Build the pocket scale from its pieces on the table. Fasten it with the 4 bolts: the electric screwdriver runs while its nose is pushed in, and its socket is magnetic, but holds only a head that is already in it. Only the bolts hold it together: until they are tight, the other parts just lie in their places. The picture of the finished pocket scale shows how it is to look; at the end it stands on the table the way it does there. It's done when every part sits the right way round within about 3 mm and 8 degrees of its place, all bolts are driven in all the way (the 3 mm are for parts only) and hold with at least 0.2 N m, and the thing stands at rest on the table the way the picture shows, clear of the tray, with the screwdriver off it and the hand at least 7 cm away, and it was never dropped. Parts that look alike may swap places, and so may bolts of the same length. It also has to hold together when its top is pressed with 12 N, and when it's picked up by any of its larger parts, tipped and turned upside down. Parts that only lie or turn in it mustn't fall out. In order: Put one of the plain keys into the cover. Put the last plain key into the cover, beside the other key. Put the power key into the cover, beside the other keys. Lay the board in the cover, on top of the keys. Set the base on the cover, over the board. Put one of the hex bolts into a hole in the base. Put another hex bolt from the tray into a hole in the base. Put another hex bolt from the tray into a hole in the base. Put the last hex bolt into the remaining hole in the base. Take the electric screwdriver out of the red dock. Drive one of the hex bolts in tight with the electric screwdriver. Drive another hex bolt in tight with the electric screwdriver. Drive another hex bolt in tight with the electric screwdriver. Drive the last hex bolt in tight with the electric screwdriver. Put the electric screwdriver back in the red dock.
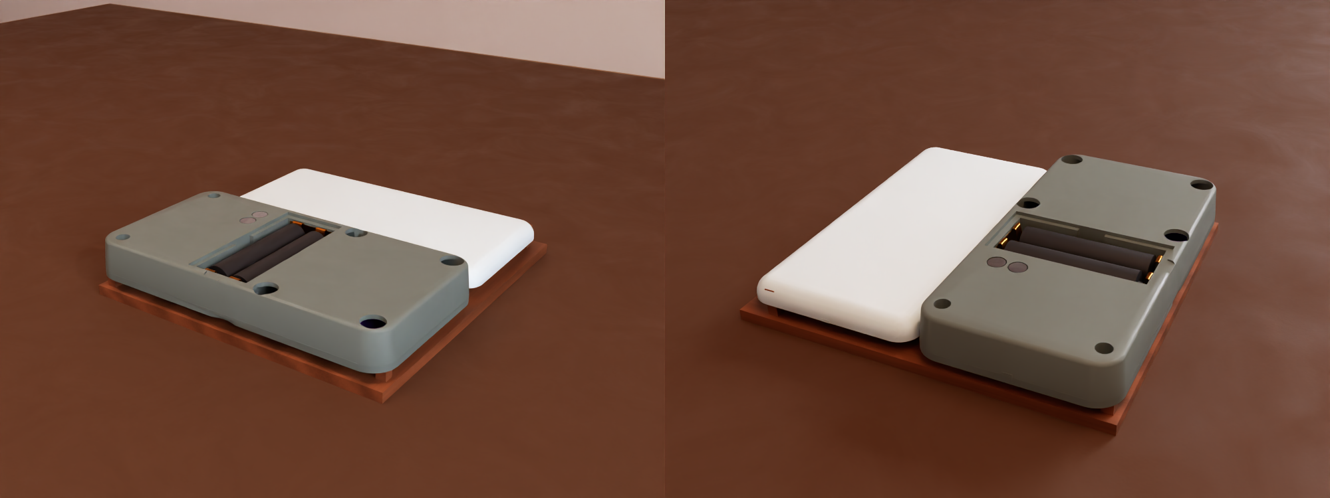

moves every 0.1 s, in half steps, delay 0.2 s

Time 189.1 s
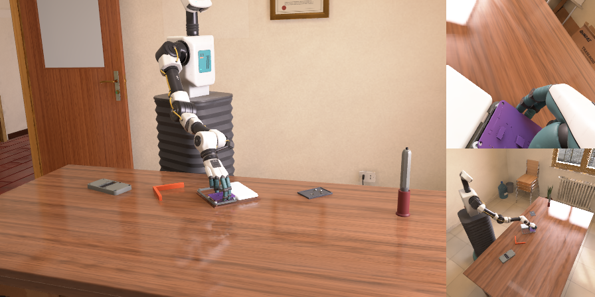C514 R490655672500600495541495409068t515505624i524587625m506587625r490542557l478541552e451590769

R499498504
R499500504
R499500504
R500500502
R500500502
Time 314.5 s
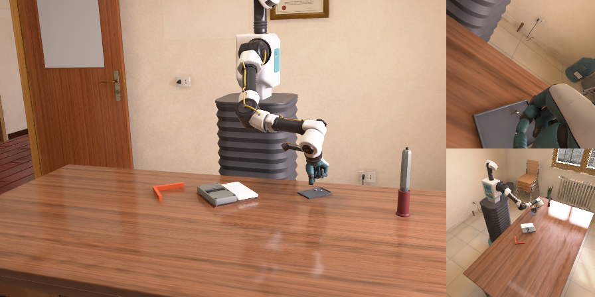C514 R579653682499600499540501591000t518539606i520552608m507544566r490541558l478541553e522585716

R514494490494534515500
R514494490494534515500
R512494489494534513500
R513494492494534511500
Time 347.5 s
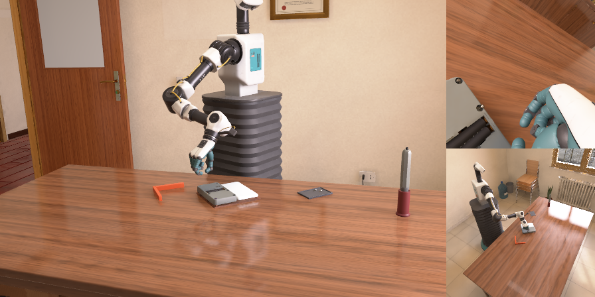C514 R474641691500600500429499430008t517531606i518563608m507544574r490540566l479539560e444578774

R506518485500532502500
R504518484500532502500
R504516488500528500500
R503510490500524500500
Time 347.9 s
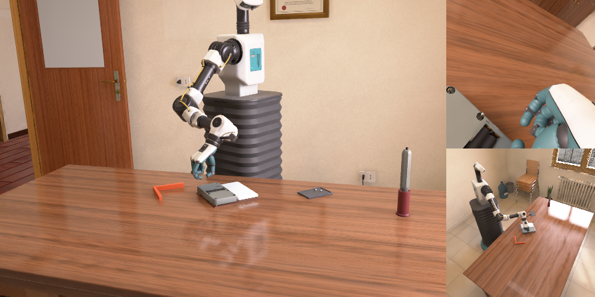C514 R474645688500600500416500446009t518530606i518564608m507544574r490540566l479539560e456588773

R503508492500520502500
R503506494498516502500
R503502496
hold
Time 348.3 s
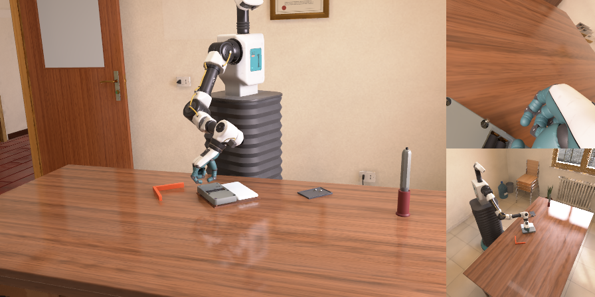C514 R475648685500600500407500462009t518530606i518564608m507544574r490540566l479539560e467592770

R500498502500500500500
hold
R500496502
hold
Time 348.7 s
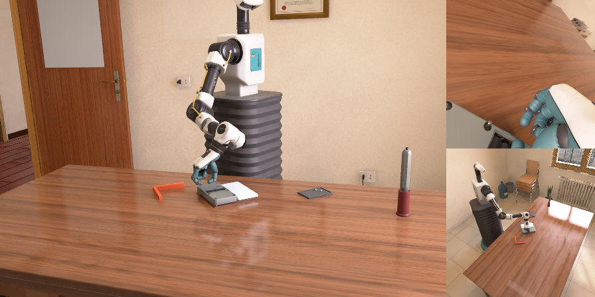C514 R475649684499600500406499466009t518530606i518564608m507544574r490540566l479539560e470593769

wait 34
R502496500
R506502487
R512510471
R517514466
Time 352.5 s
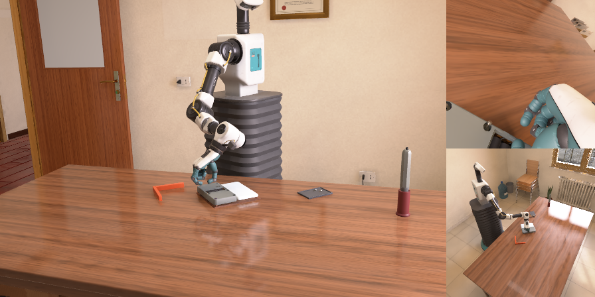C514 R475649684499600500406499466009t518530606i518564608m507544574r490540566l479539560e470593769

R516514472
R511512481
R505514491
R500512498
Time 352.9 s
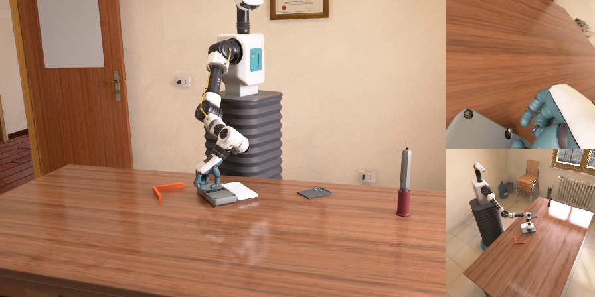C514 R478653677499600500406500466009t518530606i518564608m507544574r490540566l479539560e480593765

R500512502
hold
R502500502
hold
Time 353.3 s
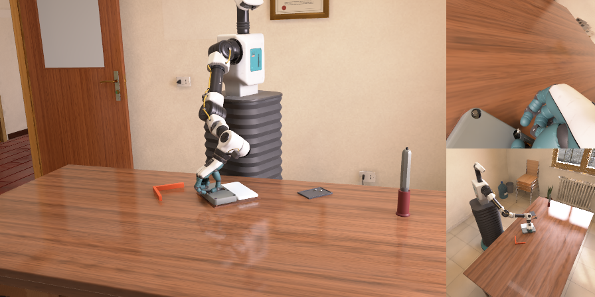C514 R478656676499600500406499466009t518530606i518564608m507544574r490540566l479539560e484592763

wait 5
Ri500499499
Rt500502500i500498499m500500498r500500498l500501498
Rm500500497
Rm500500497r500500497l500500498
Ri500499500m500500498r500501498l500500498
Rm500500498r500501498
